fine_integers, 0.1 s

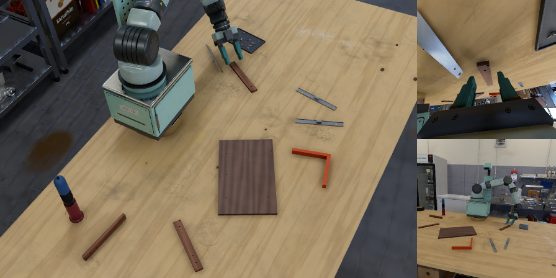R 115 382 39, 57 -36 -74, 54 84 0, 48. Camera 917 -1001 1465, -37 53 -77, 86 51 -6
11515,38172,3937,6751,23224,-2602,4838

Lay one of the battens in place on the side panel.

11288,38276,2607,6733,22861,-2796,4838
